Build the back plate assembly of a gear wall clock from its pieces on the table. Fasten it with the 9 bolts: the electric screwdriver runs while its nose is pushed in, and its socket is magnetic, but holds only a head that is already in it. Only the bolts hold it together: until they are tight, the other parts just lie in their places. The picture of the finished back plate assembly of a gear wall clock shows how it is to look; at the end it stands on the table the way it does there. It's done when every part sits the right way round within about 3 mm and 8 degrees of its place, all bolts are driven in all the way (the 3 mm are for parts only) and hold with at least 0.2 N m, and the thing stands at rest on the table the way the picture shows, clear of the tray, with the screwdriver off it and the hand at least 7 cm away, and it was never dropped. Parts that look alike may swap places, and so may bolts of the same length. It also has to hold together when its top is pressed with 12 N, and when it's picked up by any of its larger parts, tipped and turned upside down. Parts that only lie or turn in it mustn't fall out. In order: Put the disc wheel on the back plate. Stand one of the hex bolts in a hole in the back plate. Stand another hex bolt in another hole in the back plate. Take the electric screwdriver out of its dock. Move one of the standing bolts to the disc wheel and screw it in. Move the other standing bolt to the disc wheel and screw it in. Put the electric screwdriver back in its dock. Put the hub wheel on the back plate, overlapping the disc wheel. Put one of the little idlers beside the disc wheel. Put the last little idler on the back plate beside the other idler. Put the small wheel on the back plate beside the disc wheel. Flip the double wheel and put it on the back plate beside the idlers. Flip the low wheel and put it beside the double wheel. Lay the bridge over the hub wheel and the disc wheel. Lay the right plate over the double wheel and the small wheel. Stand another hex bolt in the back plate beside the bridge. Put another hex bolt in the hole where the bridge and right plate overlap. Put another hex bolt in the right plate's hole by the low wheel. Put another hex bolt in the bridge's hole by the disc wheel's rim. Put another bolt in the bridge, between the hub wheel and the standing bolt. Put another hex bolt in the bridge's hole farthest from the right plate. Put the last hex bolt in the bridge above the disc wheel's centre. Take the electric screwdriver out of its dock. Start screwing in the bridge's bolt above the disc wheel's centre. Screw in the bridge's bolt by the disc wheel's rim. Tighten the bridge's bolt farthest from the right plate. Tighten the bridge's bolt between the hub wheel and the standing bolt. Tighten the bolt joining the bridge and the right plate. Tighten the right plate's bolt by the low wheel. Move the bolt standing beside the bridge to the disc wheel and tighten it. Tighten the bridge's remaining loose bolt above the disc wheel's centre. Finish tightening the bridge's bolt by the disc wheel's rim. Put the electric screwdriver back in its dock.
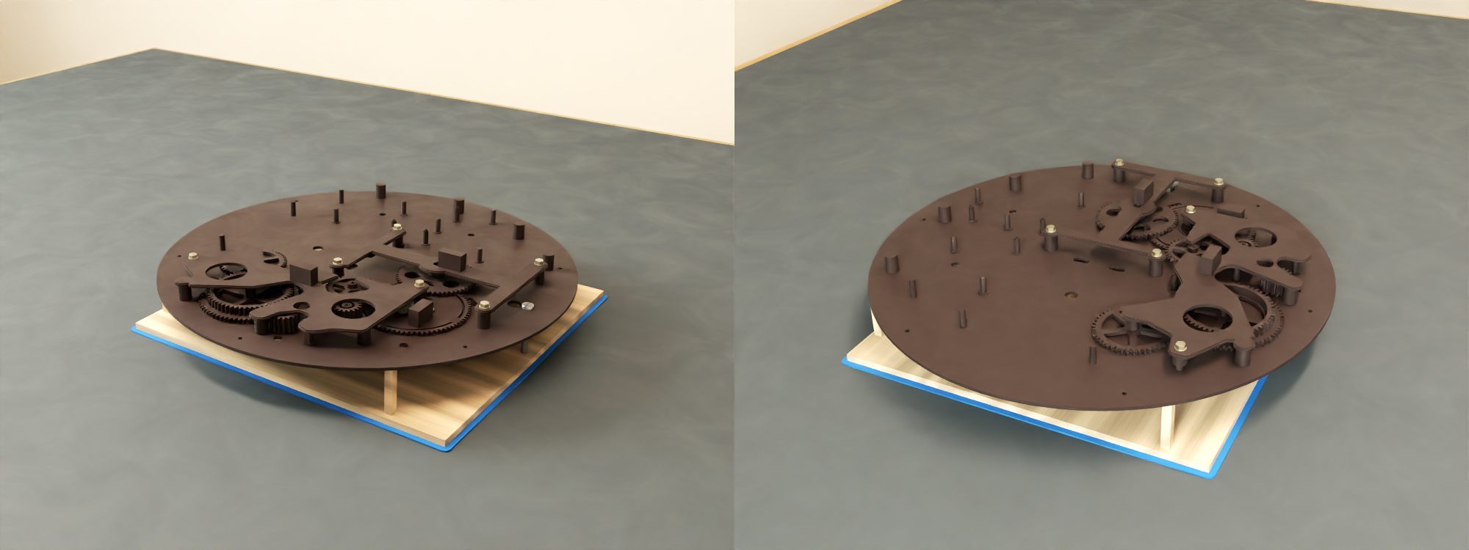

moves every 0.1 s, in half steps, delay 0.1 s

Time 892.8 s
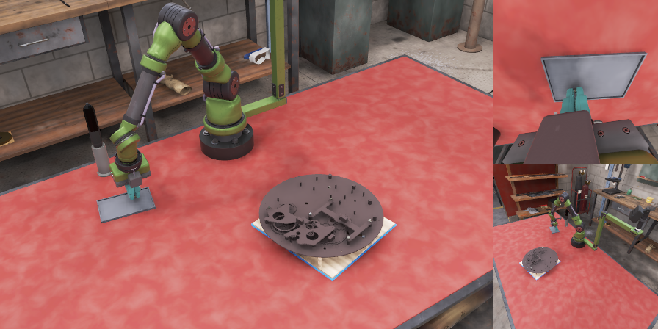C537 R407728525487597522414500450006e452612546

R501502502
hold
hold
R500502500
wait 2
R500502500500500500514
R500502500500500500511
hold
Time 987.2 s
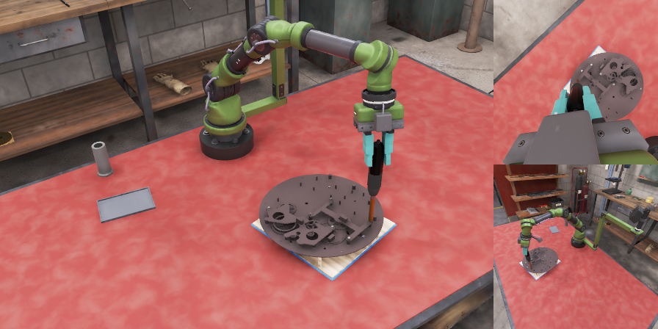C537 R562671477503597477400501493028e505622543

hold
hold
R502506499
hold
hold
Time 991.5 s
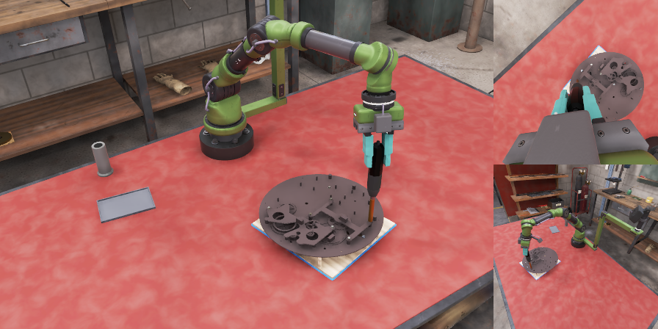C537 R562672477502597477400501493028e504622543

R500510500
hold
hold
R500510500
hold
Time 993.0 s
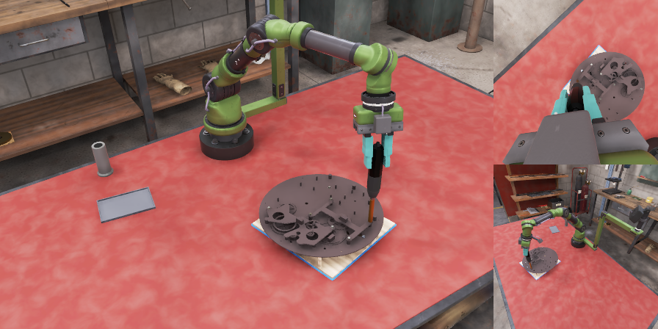C537 R562673477502597477400501493028e504621543

hold
hold
hold
hold
hold
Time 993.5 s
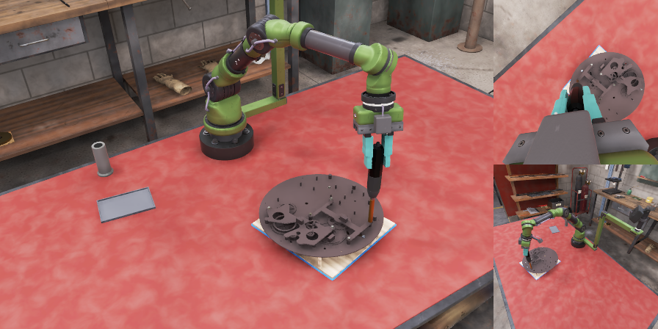C537 R562673477503597477400501493028e504621543

hold
hold
hold
hold
hold
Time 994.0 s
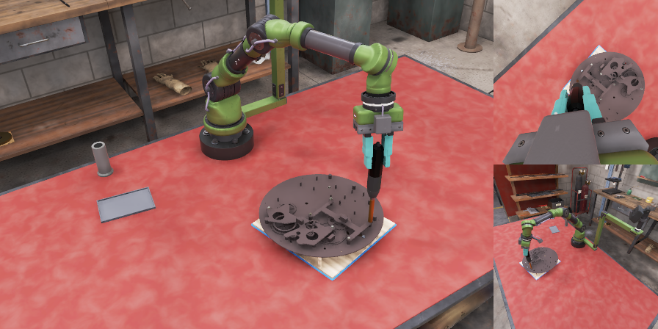C537 R562673477502597477400501493028e504621543

hold
hold
hold
hold
hold
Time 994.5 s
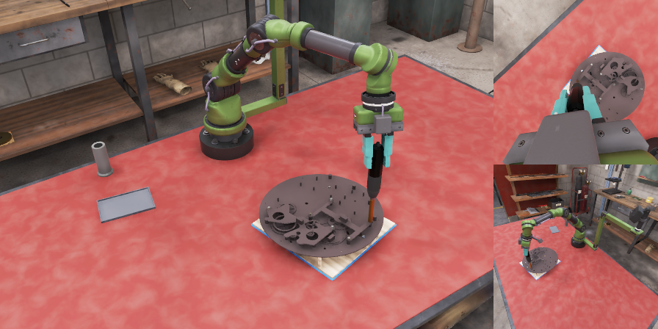C537 R562673477502597477400501493028e504621543

hold
hold
hold
hold
hold
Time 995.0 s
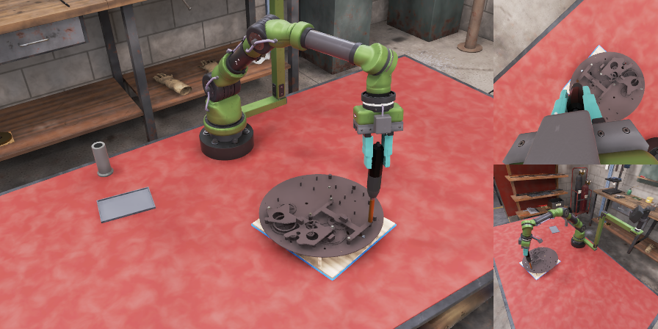C537 R562673477502597477400501493028e504621543

hold
hold
hold
hold
hold
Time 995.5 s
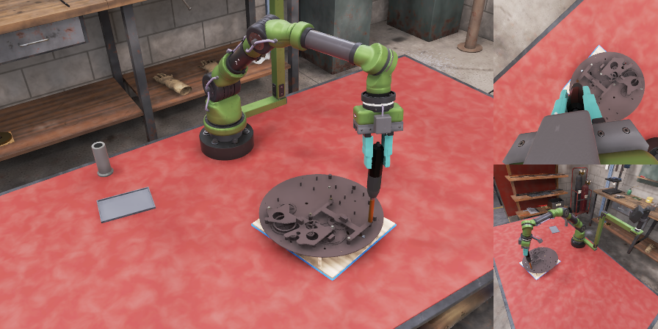C537 R562673477502597477400501493028e504621543

hold
hold
hold
hold
hold
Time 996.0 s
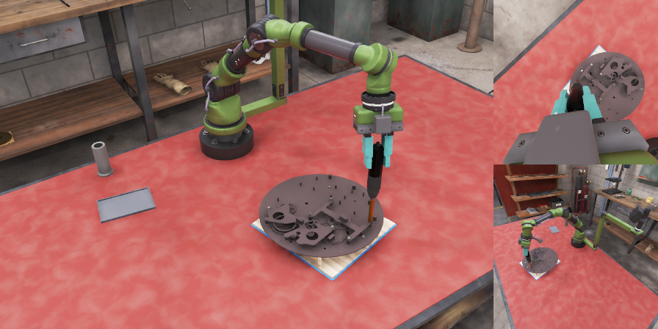C537 R562673477502597477400501493028e504621543

hold
hold
hold
hold
hold
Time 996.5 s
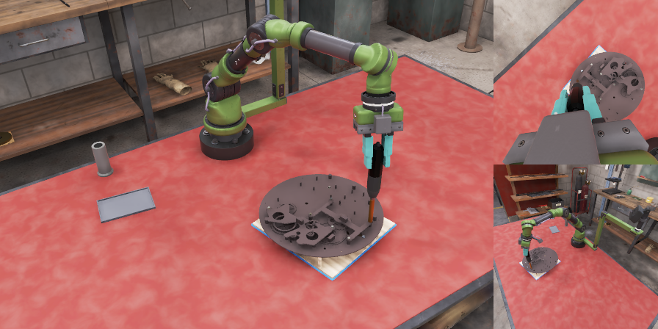C537 R562673477502597477400501493028e504621543

hold
hold
hold
hold
hold
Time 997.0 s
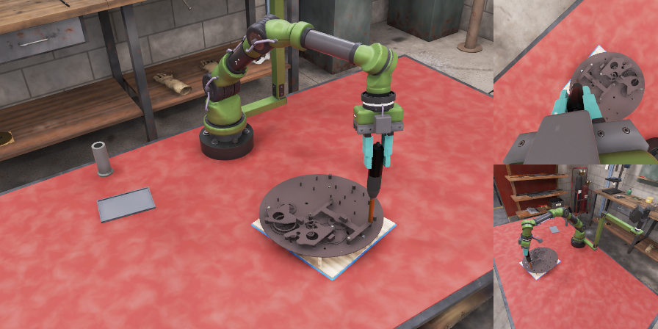C537 R562673477502597477400501493028e504621543

hold
hold
hold
R500506500
R501500502
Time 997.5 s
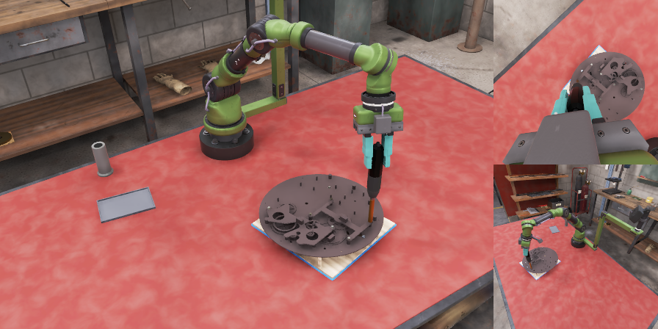C537 R562673477502597477400501493028e504621543

R501492502
R496476505
R489458512
R473450529
R460458542
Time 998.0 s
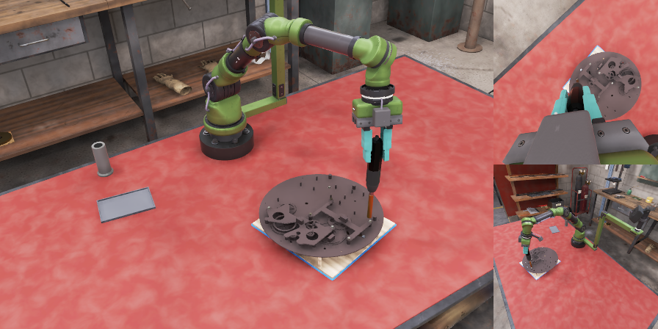C537 R559665480502597477400501493028e502618546

R445470551e438442548
R436482556
R439490557501500502500
R449496551499500503500
R466498536
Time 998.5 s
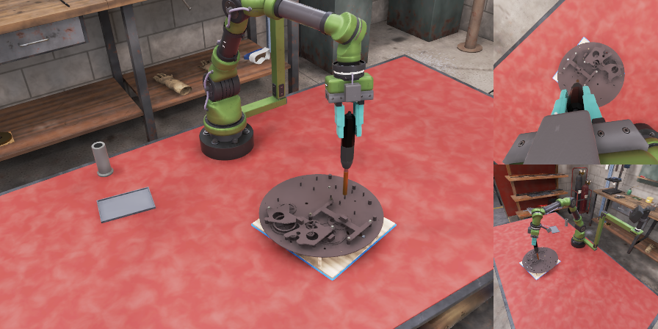C537 R545661493502597477400500493028e487604561

R481498519
R491498508
hold
hold
hold
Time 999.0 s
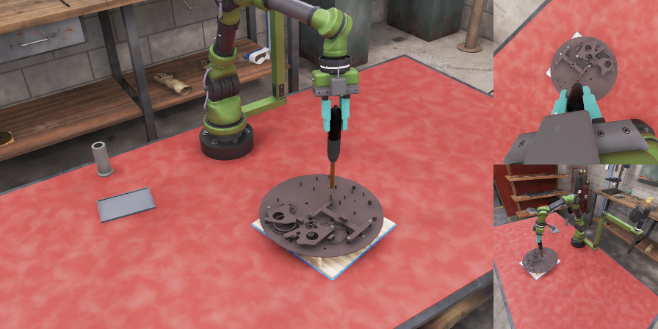C537 R541661497502597477400500493028e484603564

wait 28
R501508502
R500518504
R501528506
R503534505
R502528503
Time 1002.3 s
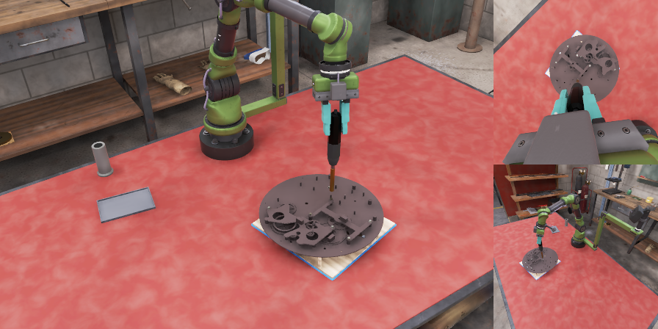C537 R542666498502597476400500493028e485603564

R501516502
hold
R500500500
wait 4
R500500500
R497502499
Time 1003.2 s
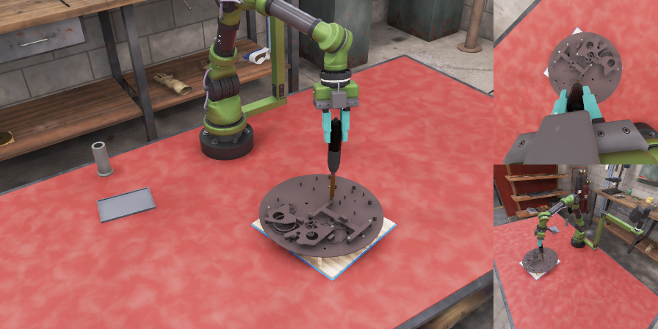C537 R542670498502597477400500493028e485603564

hold
hold
hold
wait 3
R500502500
R500508500
